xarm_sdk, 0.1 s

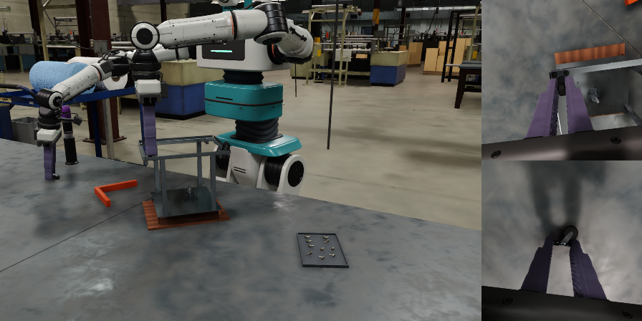R 620 -356 18, 7 -14 -99, 60 80 -8, 24. L 599 211 205, 0 0 -100, -49 -87 0, 12. Base. Camera 1150 1012 459, -70 -65 -29, -68 73 0
right.set_servo_cartesian([620.1, -355.7, 17.8, -175.6, 8.0, 143.7])
right.set_gripper_position(162)
left.set_servo_cartesian([598.7, 210.9, 204.5, -179.8, -0.1, -29.7])
left.set_gripper_position(78)
base.move(0.0, 0.0, 0.0)

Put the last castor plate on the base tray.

right.set_servo_cartesian([620.3, -355.5, 17.8, -175.6, 8.0, 143.7])
right.set_gripper_position(0)
left.set_gripper_position(171)
